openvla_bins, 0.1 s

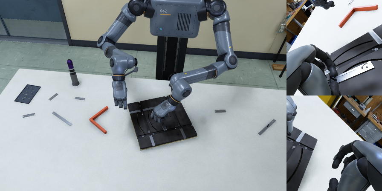R -102 48 1252, 0 69 72, 3 72 -69, 9, tips 17 28 107, 26 65 109, 6 44 75, -13 40 67. L 88 125 1273, 0 68 73, 89 -33 31, 1, tips 17 -32 108, 25 -56 109, 6 -44 71, -13 -40 63. Base. Camera 1087, 0 -69 -73

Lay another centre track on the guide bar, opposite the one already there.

128 128 128 128 128 128 25 128 128 128 128 128 128 128 128 128 128 128 128 115 128 132 127 129 129 0 128 128 128 128 128 128 128 128 128 128 128 128 128 128 128
